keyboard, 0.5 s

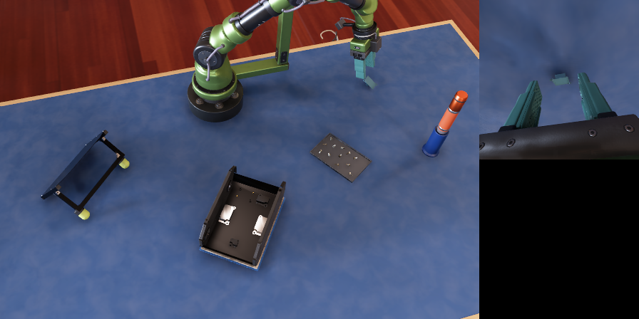R 391 1028 1061, 21 97 -15, 58 0 81, 52. Camera 1086, 0 82 57, 100 0 0

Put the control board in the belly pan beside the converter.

> d14 f3 s9 k4 l5 x7
